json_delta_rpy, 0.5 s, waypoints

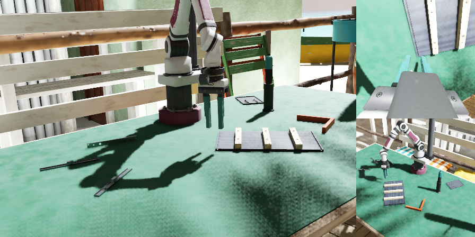R 352 -129 78, 1 1 -100, 90 43 2, 28. Camera 1165 -851 396, -78 56 -26, 60 80 -5

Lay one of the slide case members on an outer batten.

{"arm": {"position": {"x": -134.3, "y": -139.8, "z": -1.5}, "rotation": {"roll": -0.7, "pitch": 0.5, "yaw": -22.0}}}
